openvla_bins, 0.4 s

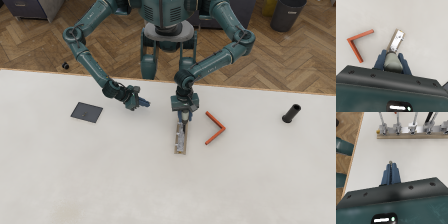R -105 -40 1127, 68 28 68, 16 84 -51, 3. L 75 29 990, 7 72 69, -99 12 -3, 32. Base. Camera 1035, -3 -52 -86

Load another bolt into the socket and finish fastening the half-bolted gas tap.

199 124 113 134 170 113 0 128 128 128 128 128 128 0 128 128 128
